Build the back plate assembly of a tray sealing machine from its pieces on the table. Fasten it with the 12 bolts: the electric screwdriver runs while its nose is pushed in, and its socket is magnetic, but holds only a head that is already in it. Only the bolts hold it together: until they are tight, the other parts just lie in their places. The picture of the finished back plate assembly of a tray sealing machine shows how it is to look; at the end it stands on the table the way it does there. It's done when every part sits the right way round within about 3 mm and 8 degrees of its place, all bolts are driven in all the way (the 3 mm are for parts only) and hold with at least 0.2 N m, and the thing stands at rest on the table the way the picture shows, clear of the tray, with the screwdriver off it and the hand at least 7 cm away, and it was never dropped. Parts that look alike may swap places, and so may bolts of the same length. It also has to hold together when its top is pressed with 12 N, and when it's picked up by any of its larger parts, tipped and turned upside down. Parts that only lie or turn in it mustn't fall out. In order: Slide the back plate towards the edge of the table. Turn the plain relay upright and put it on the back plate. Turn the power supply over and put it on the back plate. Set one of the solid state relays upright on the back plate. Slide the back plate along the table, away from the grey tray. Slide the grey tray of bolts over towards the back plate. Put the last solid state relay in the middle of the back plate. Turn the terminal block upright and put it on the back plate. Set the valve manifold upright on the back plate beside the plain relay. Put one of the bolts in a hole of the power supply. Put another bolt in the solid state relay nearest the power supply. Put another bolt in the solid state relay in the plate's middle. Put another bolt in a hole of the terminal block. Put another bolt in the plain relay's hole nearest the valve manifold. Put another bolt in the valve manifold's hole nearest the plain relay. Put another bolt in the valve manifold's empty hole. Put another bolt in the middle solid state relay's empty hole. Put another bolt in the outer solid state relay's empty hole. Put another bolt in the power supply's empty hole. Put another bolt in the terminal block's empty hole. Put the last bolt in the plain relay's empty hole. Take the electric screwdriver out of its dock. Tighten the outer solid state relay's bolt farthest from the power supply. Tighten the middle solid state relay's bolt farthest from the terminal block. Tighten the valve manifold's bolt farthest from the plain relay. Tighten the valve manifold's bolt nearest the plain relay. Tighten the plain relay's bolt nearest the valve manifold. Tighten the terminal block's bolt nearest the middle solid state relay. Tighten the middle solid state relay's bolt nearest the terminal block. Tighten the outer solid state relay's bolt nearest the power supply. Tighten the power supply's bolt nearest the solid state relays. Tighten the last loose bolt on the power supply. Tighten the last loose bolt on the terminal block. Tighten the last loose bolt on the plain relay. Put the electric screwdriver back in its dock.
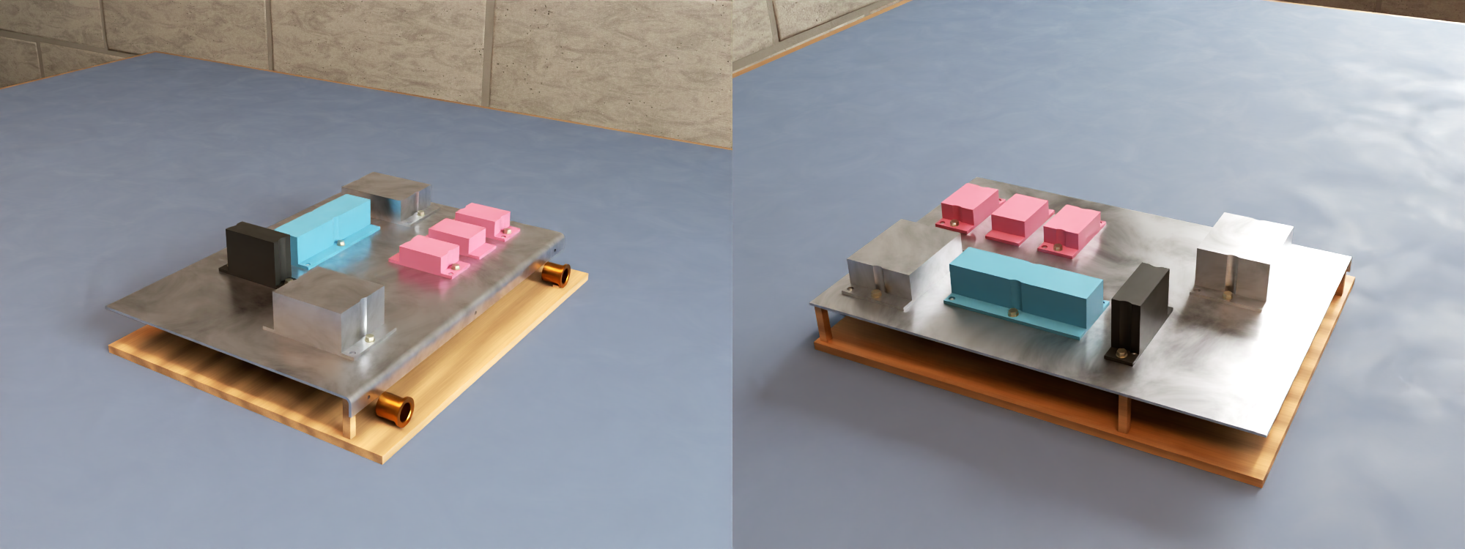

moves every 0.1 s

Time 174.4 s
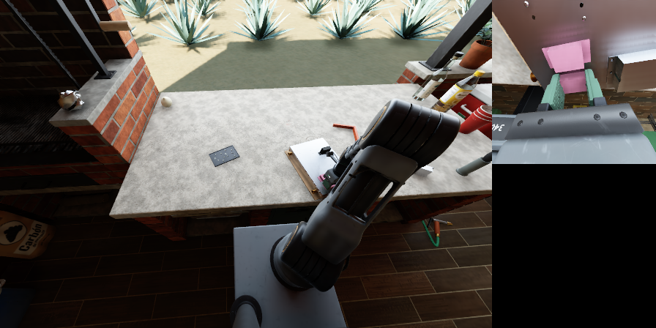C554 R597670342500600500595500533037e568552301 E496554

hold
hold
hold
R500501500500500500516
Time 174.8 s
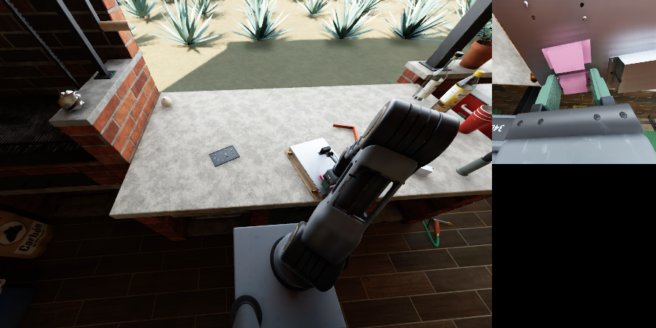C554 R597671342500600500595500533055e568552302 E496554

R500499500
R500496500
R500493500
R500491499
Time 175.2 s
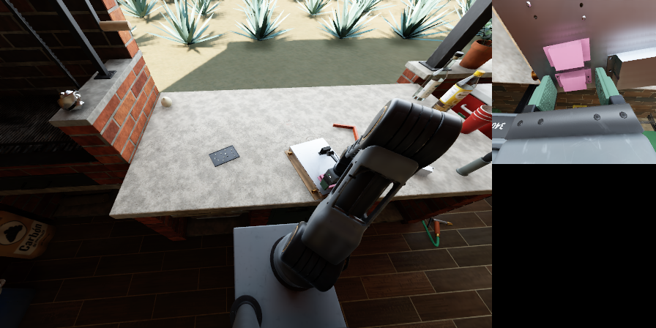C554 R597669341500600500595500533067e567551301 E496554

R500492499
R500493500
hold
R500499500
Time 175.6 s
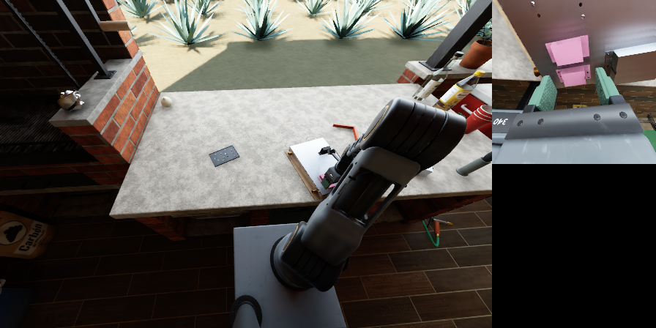C554 R597666341500600500595500533067e566550299 E496554

hold
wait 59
R500498500
R500495501
R499491504
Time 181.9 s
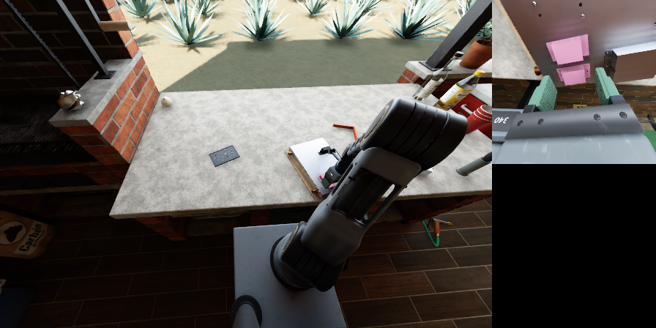C554 R597665342500600500595500533067e566549298 E496554

R498488508500500500510
R496486513
R495487518
R494491519
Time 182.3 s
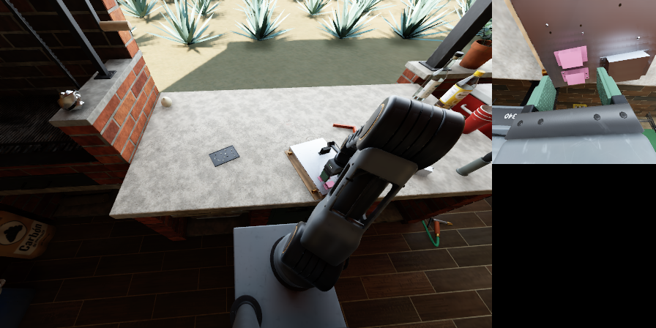C554 R595659348500600500595500533075e563548298 E496554

R494496516
R496500510
R498502505
R500502502
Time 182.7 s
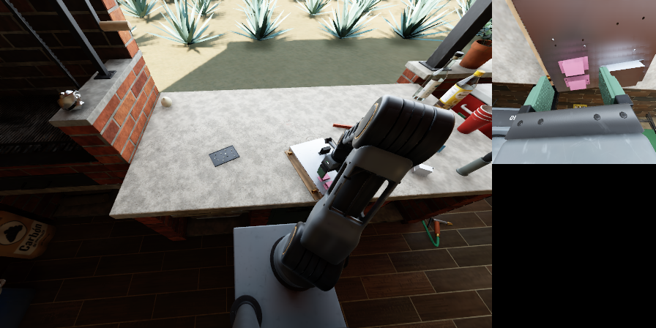C554 R594659352500600500595500533077e563549300 E496554

hold
hold
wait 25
R500501500500500500477
R500503500
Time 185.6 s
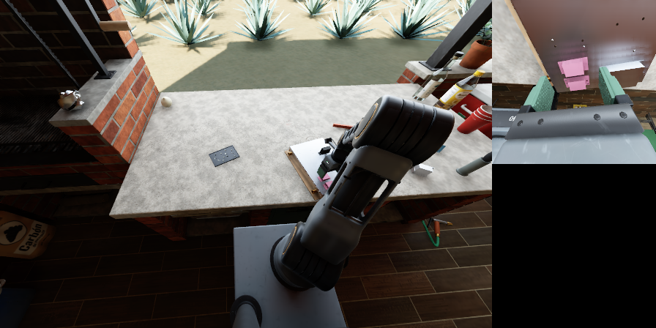C554 R594660352500600500595500533077e563549301 E496554

R500507500
R500513500
R499517500
R500518500
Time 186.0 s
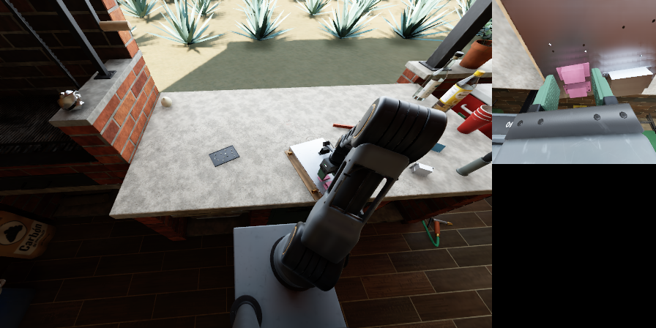C554 R594666352500600500595500533054e564552303 E496554

R500516500
R500511500
R500506500
R500502500
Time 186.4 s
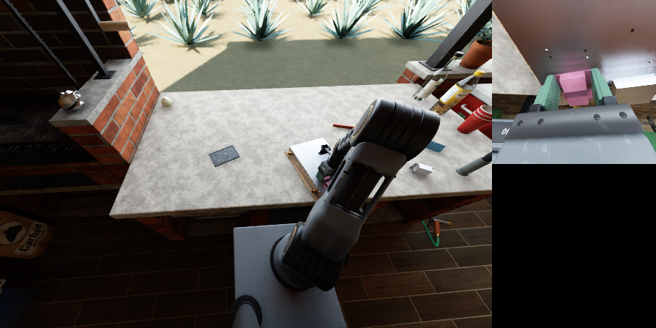C554 R594670352500600500595500533054e566554306 E496554

hold
R500500500500500500460
R500500500500500500460
R500500500500500500460
R500500500500500500460
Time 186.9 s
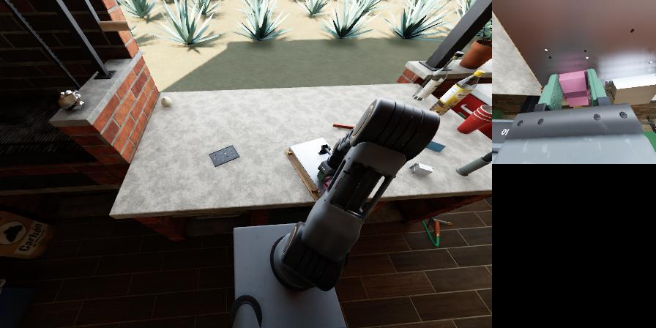C554 R594670352500600500595500533039e566554306 E496554

R500500500500500500460
R500500500500500500490
R500500500500500500490
R500500500500500500490
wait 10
R501500500
R503500501
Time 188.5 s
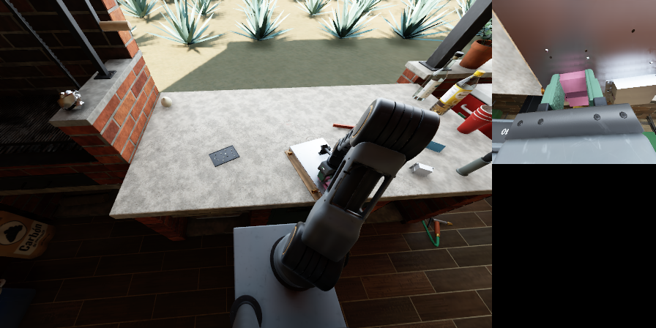C554 R594670352500600500594500533037e566554306 E496554

R506500502500499500500
R511500503
R515500505500498500500
R520500507500497500500
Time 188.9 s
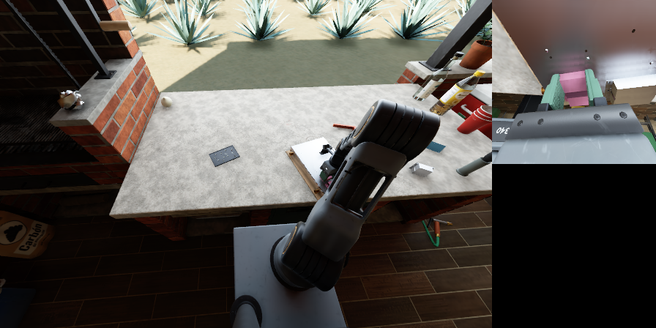C554 R597670353499600499594501535037e568555307 E496554

R524500508501497500500
R528500509501497500500
R531500509501496500500
R533500510501496499500
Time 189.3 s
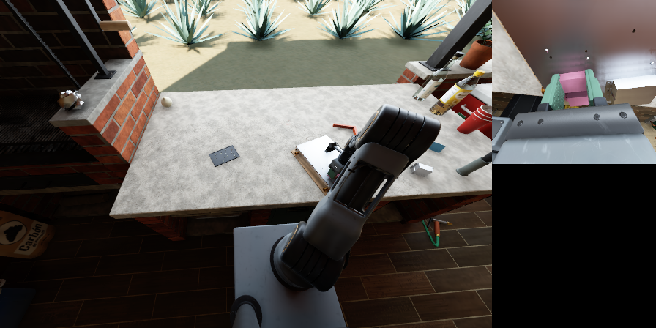C554 R608670356499600499591501542037e573560309 E496554

R533500510501496499500
R533500510501496499500
R533500510501496499500
R532500511501496499500
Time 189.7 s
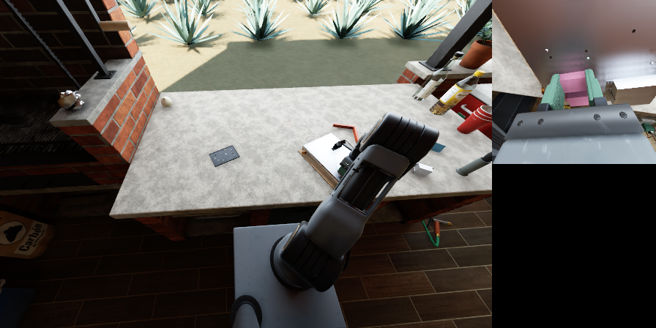C554 R622670360499600499587501549037e580566311 E496554

R532500511501496499500
R532500510501496499500
R530500509501497499500
R527500509501497499500
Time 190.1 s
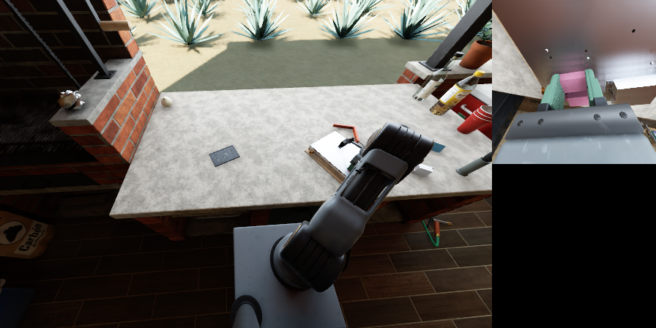C554 R634670364499600499583501555037e586574313 E496554

R524500509501498499500
R521500508501499499500
R515500505500500499500
R510500504
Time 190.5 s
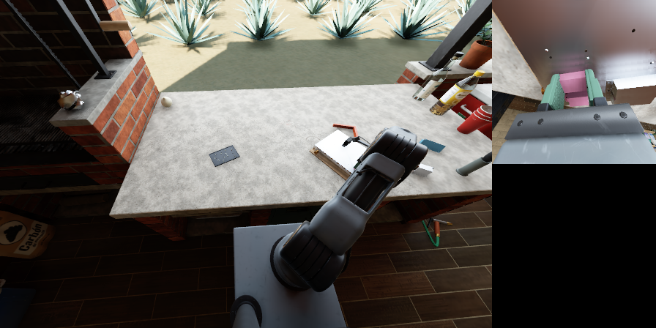C554 R642670367499600500581501559037e590581314 E496554

R507500503
hold
hold
hold
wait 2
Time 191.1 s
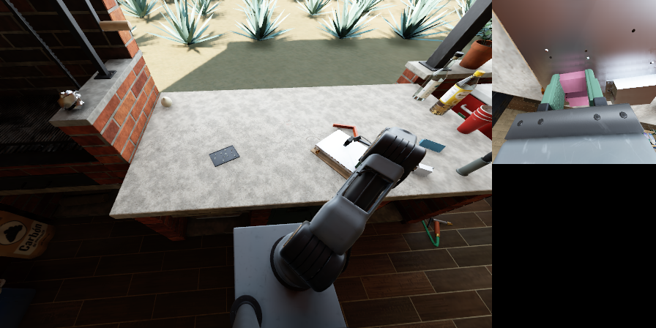C554 R644670368499600500580501559037e591582314 E496554

R501500501500501500514
R501500501500501500513
hold
hold
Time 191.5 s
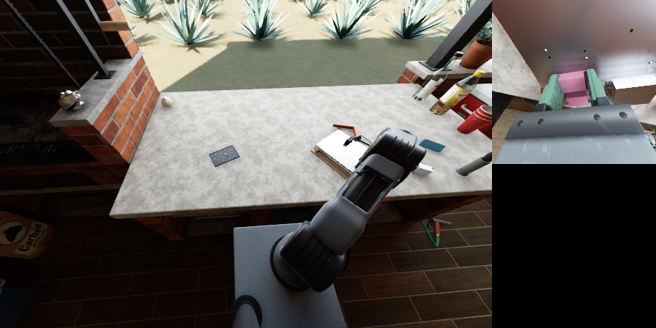C554 R644670368499600500581501559047e591582314 E496554

hold
hold
R500500500500501500526
R500498500
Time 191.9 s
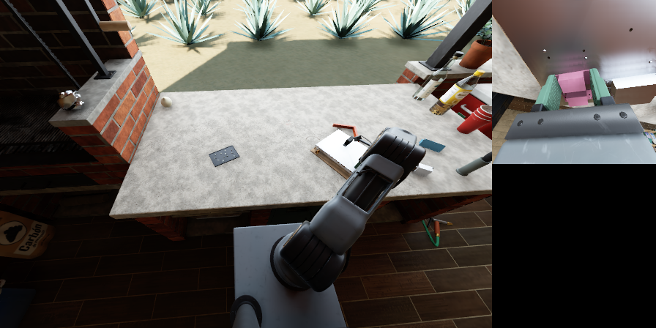C554 R644670368499600500581501558050e591583314 E496554

R499495500
R499489500
R500484500
R500481500
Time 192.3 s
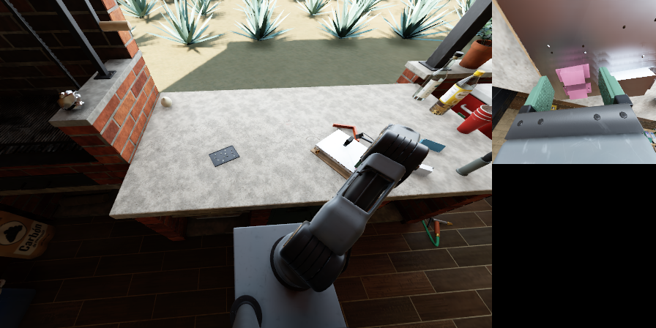C554 R644665368499600500581501558076e590580313 E496554

R500480500
R500485500
R500491500
R500496500
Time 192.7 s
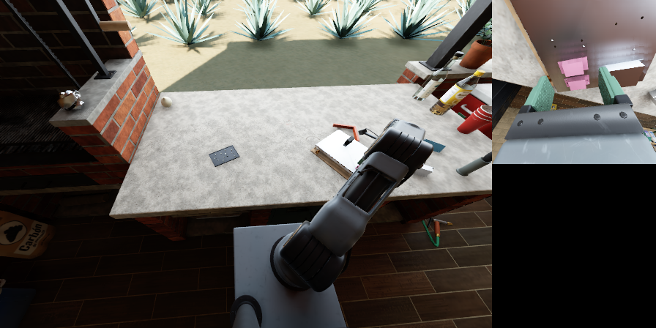C554 R644659368499600500581501558076e589577312 E496554

hold
hold
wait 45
R500498500
R500495500
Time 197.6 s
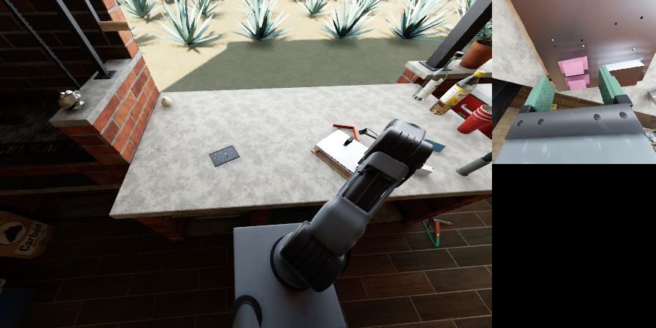C554 R644659368499600500581501558076e589577312 E496554

R495493500500498499500
R489492501500497500484
R479492503500495500500
R470494504500492500500
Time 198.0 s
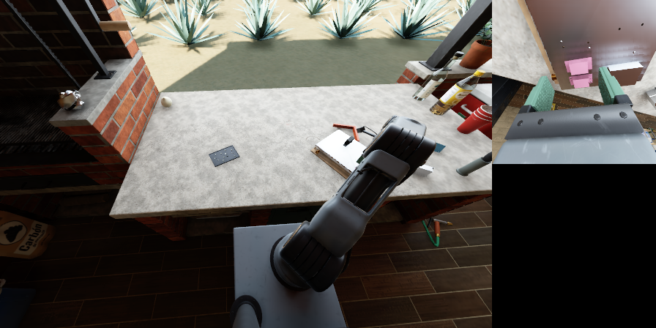C554 R639655368499600500579501562073e585573312 E496554

R462496505500490500500
R457499505500489500500
R455501505500489500500
R455501505500489500500
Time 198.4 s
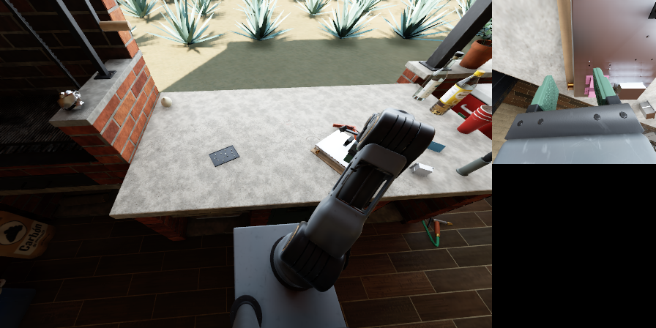C554 R621655370500600500568500574060e576564311 E496554

R456500506500488501500
R456501506500488501500
R456501506500489500500
R456501506500489500500
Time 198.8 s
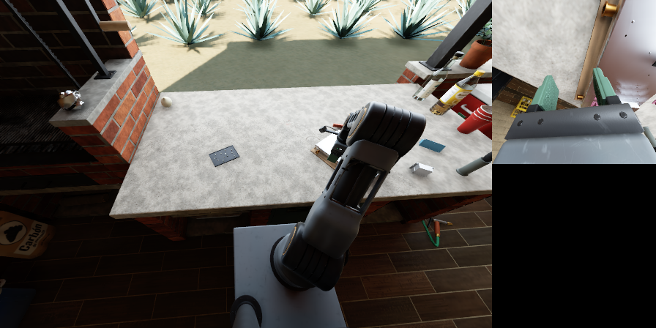C554 R602655373500600500554500584060e567558311 E496554

R455501506500489500500
R455501505500488501500
R456500505499488501500
R457500505500489500500
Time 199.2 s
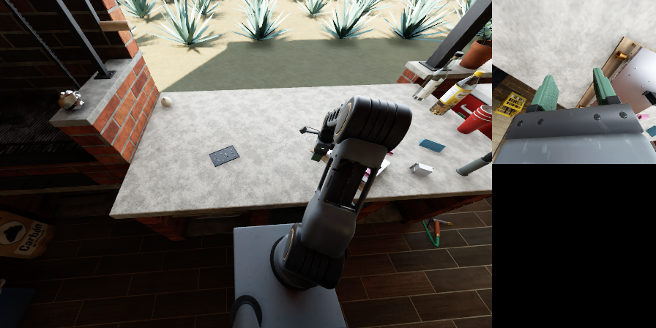C554 R585655375500600500540500592060e558555311 E496554

R456501506500489500500
R455502506500489500500
R456503506500489501500
R457504506500488501500
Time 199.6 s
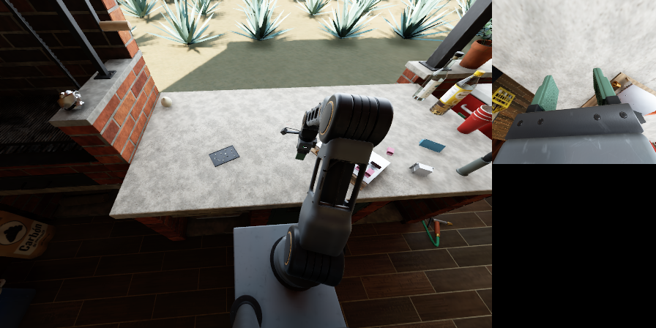C554 R563656377500600500522500598060e550554312 E496554

R457506506500488500500
R457507506500489500500
R457507506500489501500
R456508505500489501500
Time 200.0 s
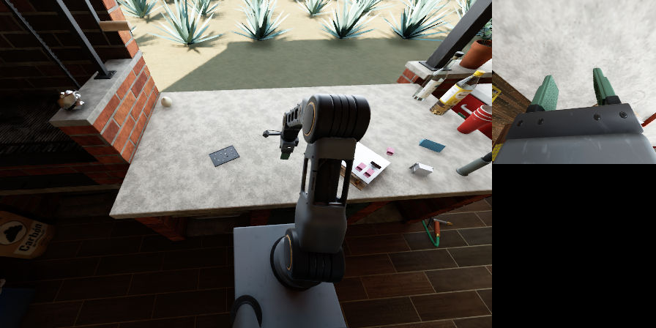C554 R544659380500600500505500600060e542555315 E496554

R456508505500489500500
R456507505500489500500
R456508505500489500500
R456507506500489501500
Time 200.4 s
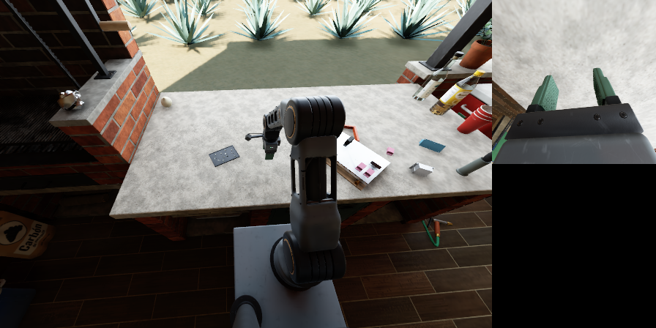C554 R527662381500600499490501599060e533558317 E496554

R457508506500488501500
R457507506500488500500
R457507505500489500500
R457507505501489501500
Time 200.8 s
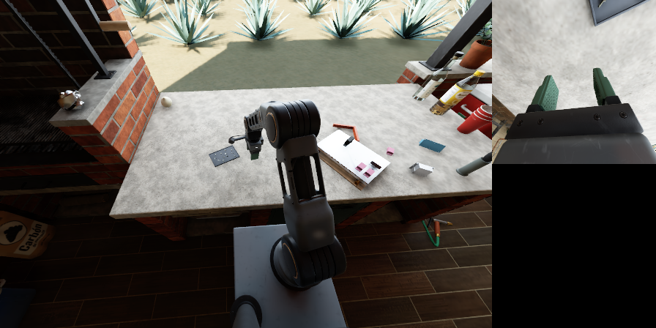C554 R506666384501600499471501596060e524563320 E496554

R457508505501489501500
R458508505500489500500
R464509504500491500500
R472509504500493501500
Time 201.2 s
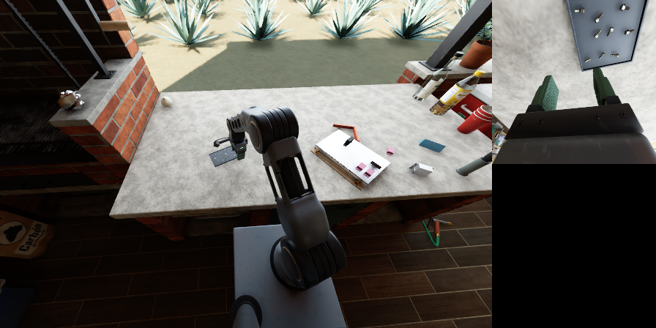C554 R488669386501600500456501590060e515570323 E496554

R482508502500495501500
R491507501
R497503501
R499501501500500500500
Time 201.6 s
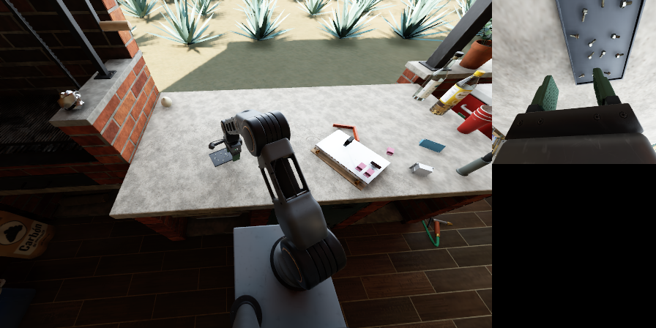C554 R483672386500600499452500588060e512573324 E496554

hold
hold
R501500500
hold
hold
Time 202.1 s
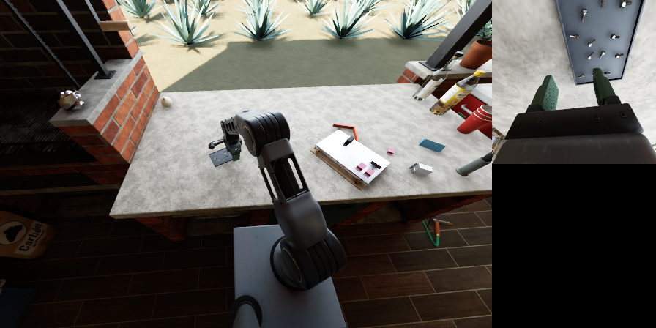C554 R483672387500600499452501588060e512574324 E496554

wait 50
R500500500500500500460
R499500500500500500460
R499501499500500500460
R498503498
R497504498500500500460
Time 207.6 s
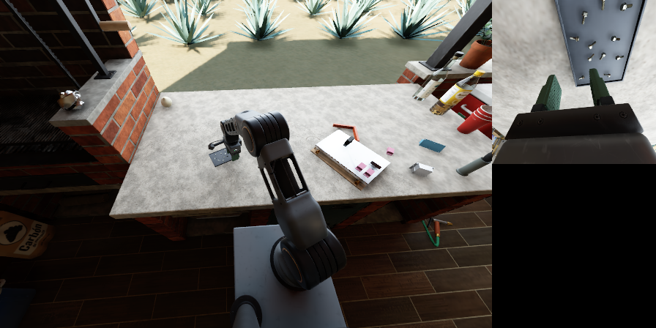C554 R482673386500600499452501588045e511574324 E496554

R496505498500500500460
R495506497
R495507497
R495506497
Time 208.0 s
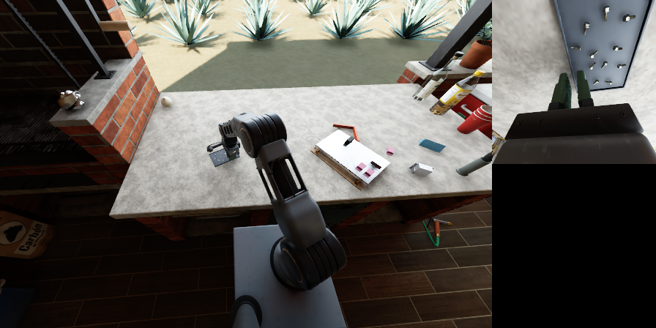C554 R480676385500600499452501588010e510575324 E496554

R496505498
R497504498
R499503499
R499501499
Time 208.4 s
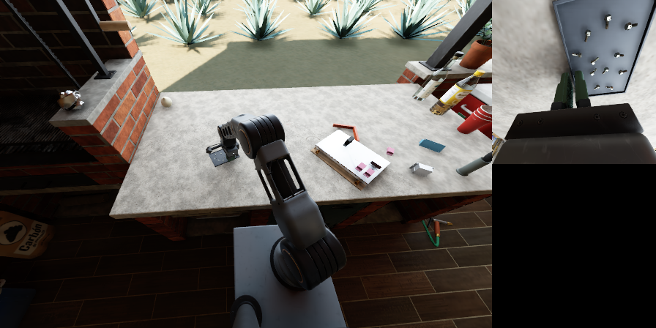C554 R479677384500600499452501588009e509576324 E496554

hold
R500500500
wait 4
R500501500
R500503500
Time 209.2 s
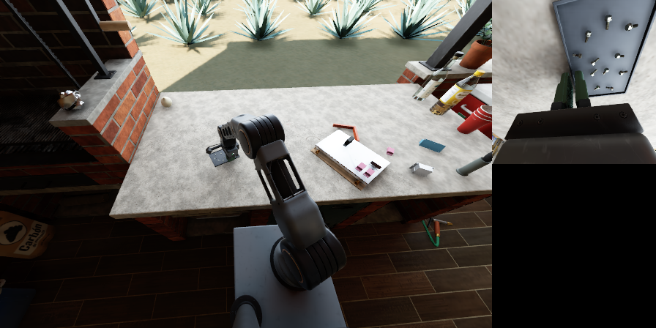C554 R479678384500600499452501588009e509576324 E496554

R500503500
R500503499
R500503499
R500504500
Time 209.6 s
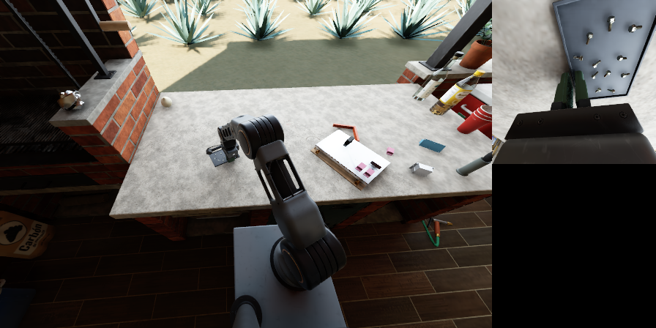C554 R479679384500600499452501588009e509577325 E496554

R500503500
R500503500
hold
R500500500
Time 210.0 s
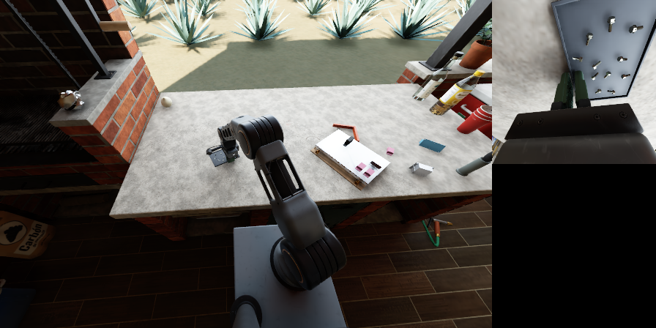C554 R479680384500600500452500588008e509577325 E496554

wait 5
R500500500500500500492
hold
hold
hold
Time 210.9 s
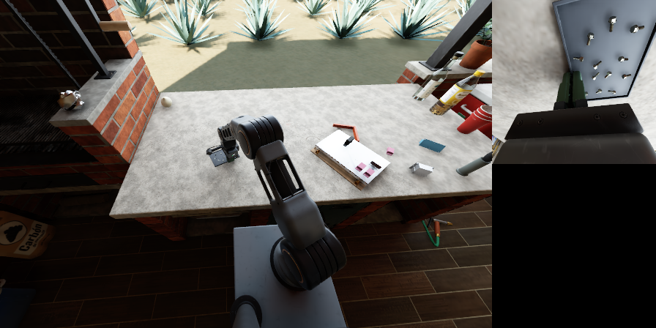C554 R479680384500600499452501588003e509577325 E496554

R500500501
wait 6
R500501501
R500502501
R502503500
R504503499
R509503497
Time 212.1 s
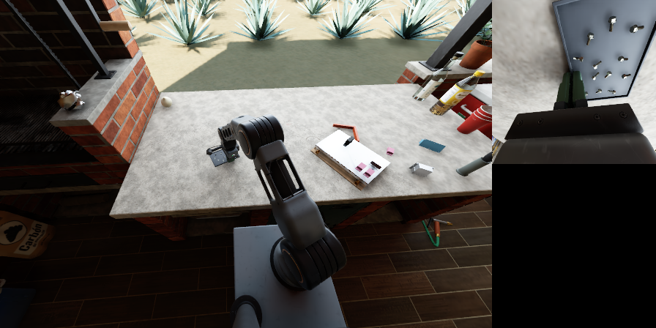C554 R479680384500600500452500588003e509577325 E496554

R516503494
R524503491
R530503488499500499500
R535503486
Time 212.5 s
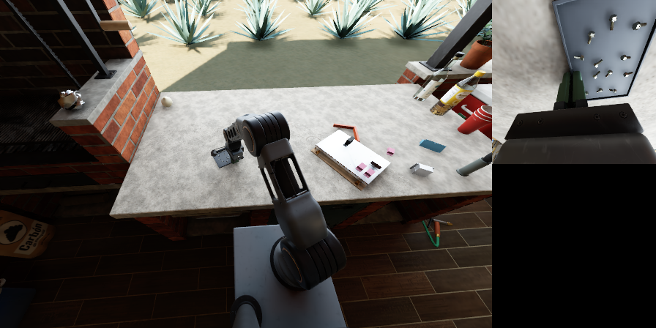C554 R486680381499600501451499587003e513573324 E496554

R543503484
R545503482
R547503481498500498500
R548503479498500498500
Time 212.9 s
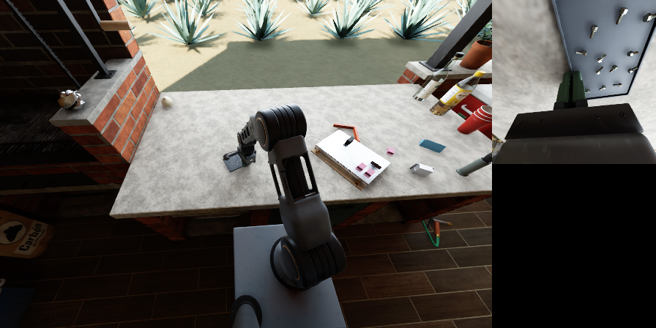C554 R502680376499600501450499587003e521566322 E496554

R548503480
R547503480498500499500
R545503480499499500500
R546503480
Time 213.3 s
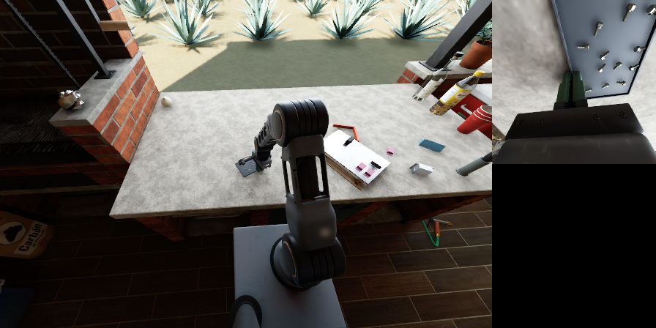C554 R520680369499600500449499586003e530561320 E496554

R546503481
R546500481
R544500481499499499500
R542500481
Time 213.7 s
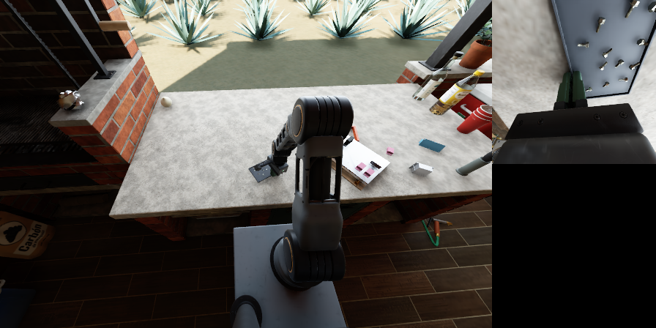C554 R538680361499600500449499586003e539557317 E496554

R544500480
R544500482
R544500482498500499500
R543500482
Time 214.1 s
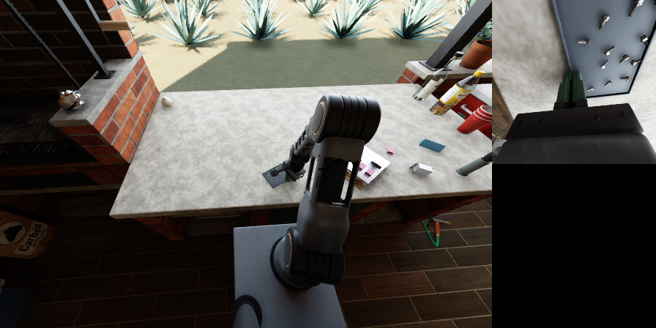C554 R556680354500600500447500585003e549555314 E496554

R542500482500500500500
R543500483
R543500484
R541500484
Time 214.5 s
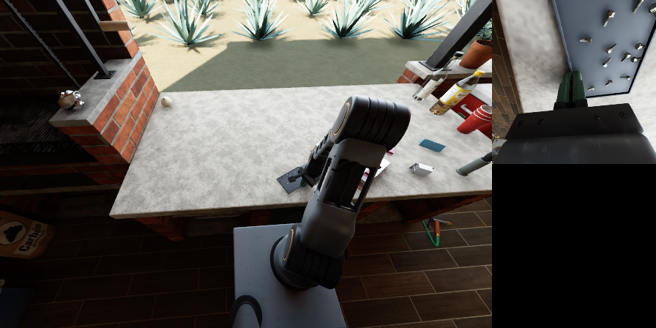C554 R574680347499600500447500585003e560555310 E496554

R540500484500499499500
R536500486
R532500488
R526500490
